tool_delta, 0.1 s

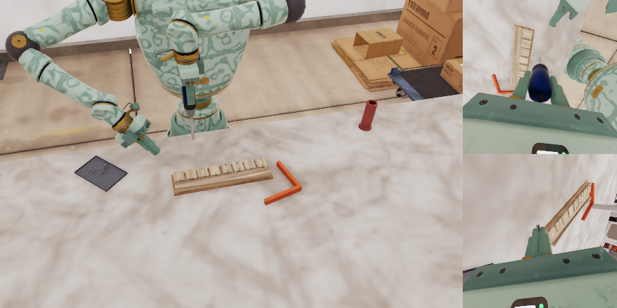R -245 885 950, 66 74 -13, 74 -67 1, 2. L -120 676 958, 0 100 0, -23 -1 97, 37. Base. Camera 1711, 0 69 73, 100 0 0

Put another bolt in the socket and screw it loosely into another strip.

R504510504483500535498 L500500499500500500490
